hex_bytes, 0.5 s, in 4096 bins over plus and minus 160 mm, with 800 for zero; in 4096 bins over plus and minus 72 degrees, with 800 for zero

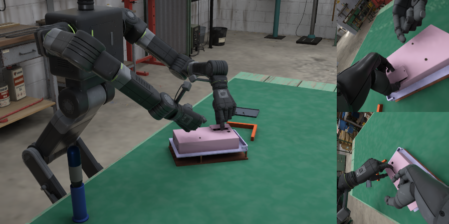R 96 548 1384, 19 17 97, 74 62 -26, 27, tips 15 17 124, 15 76 126, 6 43 74, -10 41 65, -22 39 59. L 193 622 1434, 2 100 -2, -18 2 98, 19, tips 15 -23 124, 16 -69 125, 6 -45 62, -10 -43 56, -22 -42 51. Base. Camera 719, 0 37 93, 100 1 0

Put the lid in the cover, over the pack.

800800800800800800B7E800800800800800800800800800800800800800800800800800800800800800C9F7FD88081680477C816800800800800800800800800800800800800
